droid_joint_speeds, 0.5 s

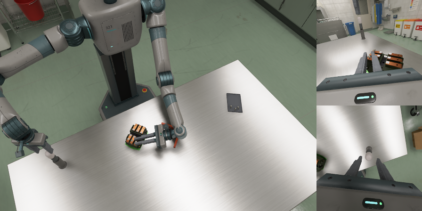R joints 74 83 -72 100 -92 92 46, 488 -600 244, -1 1 -100, -50 -87 0, 56. L joints 40 -11 -9 44 73 -96 84, 597 -164 83, -36 -90 -25, -93 37 0, 17. Torso joints 754. Base. Camera 1089 -296 1293, -46 25 -85, 48 88 0

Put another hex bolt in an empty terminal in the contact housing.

[0.00, 0.00, 0.00, 0.00, 0.00, 0.00, 0.00, 0.56, -0.03, 0.13, -0.02, 0.38, 0.01, -0.19, 0.09, 0.87, 0.000, 0.000, 0.000, 0.000]
